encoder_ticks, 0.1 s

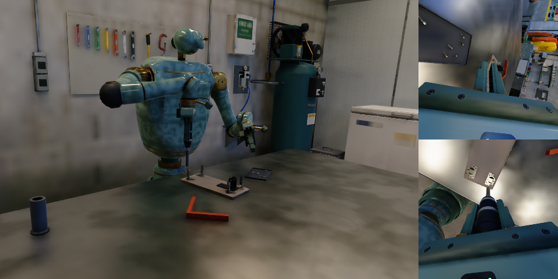R joints 87 49 -76 129 128 -122 76, 386 -184 191, 0 0 -100, 71 -71 0, 33. L joints 9 28 -22 131 43 -66 -84, 474 122 119, 71 -49 -50, 24 -50 83, 6. Torso joints 282. Base. Camera 1353 -945 447, -72 66 -21, 67 75 4
3038,2603,1184,3517,3510,657,2915,33,2152,2370,1803,3538,2541,1297,1092,6,282,0,0,2048

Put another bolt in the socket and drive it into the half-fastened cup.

3011,2605,1187,3518,3482,661,2907,0,2169,2320,1856,3535,2632,1141,1323,8,282,0,0,2048
